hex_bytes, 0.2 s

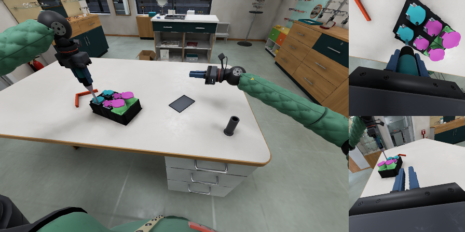R 91 322 616, -95 10 29, 29 1 96, 11. L -414 311 535, -1 100 0, 99 1 -12, 36. Base. Camera 529, 0 72 70, 100 0 0

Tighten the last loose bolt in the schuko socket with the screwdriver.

800800800800800800E6B7FF802825800800800BC2800800800
